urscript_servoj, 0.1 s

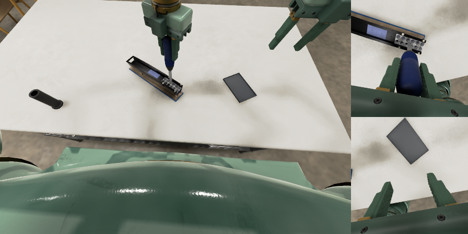R joints 112 56 -83 106 -127 130 4, 489 -283 258, 0 1 -100, 0 -100 -1, 60. L joints 116 20 -94 98 137 -108 82, 484 44 216, 0 0 -100, -50 -87 0, 32. Torso joints 238. Base. Camera 166 4 486, 36 2 -93, 7 -100 0
servoj([1.9621, 0.9771, -1.4444, 1.8447, -2.2141, 2.2614, 0.0775]) # right
rq_move(115) # right
servoj([2.0181, 0.3436, -1.6409, 1.7072, 2.3854, -1.8776, 1.4298]) # left
rq_move(180) # left
set_torso([0.238])
set_base([0.000, 0.000, 0.0000])

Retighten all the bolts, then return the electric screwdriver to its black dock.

servoj([1.9619, 0.9775, -1.4441, 1.8455, -2.2141, 2.2612, 0.0784]) # right
servoj([2.0137, 0.3435, -1.6423, 1.7099, 2.3791, -1.8739, 1.4302]) # left
rq_move(254) # left
